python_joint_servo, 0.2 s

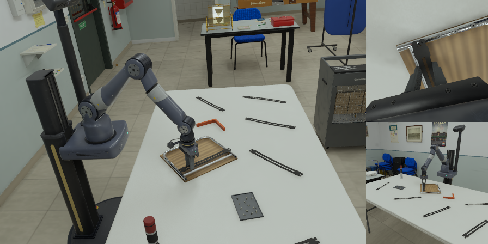R joints 14 58 82 0 40 -49, 529 -120 41, -1 0 -100, -57 82 1, 27. Torso joints 531. Base. Camera 701 -1396 986, -12 87 -48, 99 9 -10
arm.servo_j([0.250, 1.017, 1.433, -0.003, 0.701, -0.853])
arm.gripper.move(0.027)
torso.move(0.531)
base.move(0.000, 0.000, 0.000)

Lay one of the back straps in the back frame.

arm.servo_j([0.250, 1.032, 1.428, -0.002, 0.688, -0.853])
arm.gripper.move(0.022)
